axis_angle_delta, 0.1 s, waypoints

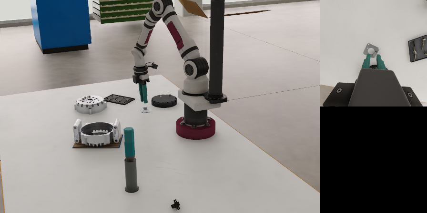R 122 -329 815, -7 -2 -100, 20 -98 0, 18. Camera 748 1583 1561, -32 -87 -36, -93 36 -2

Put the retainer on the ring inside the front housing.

position: -0.1 -0.4 -0.2; rotation: -0.01 0.10 -1.00 12.3
